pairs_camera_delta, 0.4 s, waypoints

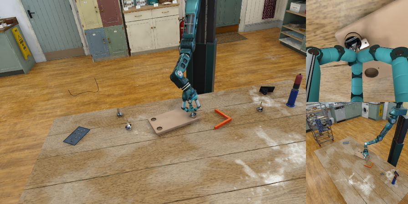R 241 54 1304, 19 85 49, -79 -16 59, 1, tips 0 -10 137, 8 5 136, -7 4 137. Base. Camera 870, -11 -82 -56

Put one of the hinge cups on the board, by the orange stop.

position x=+3 y=+5 z=-3 rotation rx=+6.2 ry=-2.0 rz=+1.6 grip=-1 thumb thumb_x=+0 thumb_y=+5 thumb_z=-3 index index_x=-1 index_y=-2 index_z=-1 middle middle_x=+6 middle_y=-6 middle_z=-5
